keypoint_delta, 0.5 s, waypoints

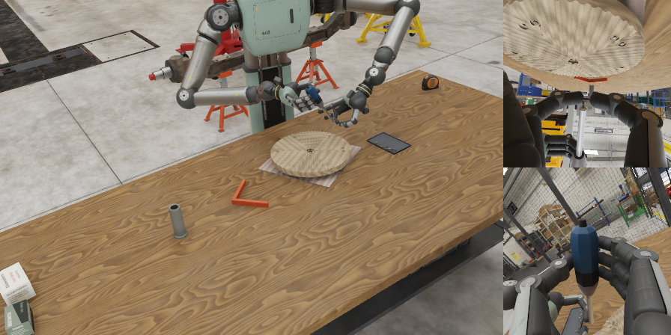R 138 762 1642, 70 -15 -70, -56 49 -67, 25, tips 0 -23 145, 23 20 147, 0 19 146, -23 19 146. L 233 914 1687, -67 63 -39, 50 0 -86, 7, tips 0 13 129, 23 -99 133, 0 -12 131, -23 -100 132. Base. Camera 1801, -6 53 84, 99 11 0

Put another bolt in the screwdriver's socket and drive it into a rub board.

R477486503525516541549494552t500530487i500482494m500482493r500480491 L559499506531530507512514501t500502500i500496496m500499500r500497497 B500500500
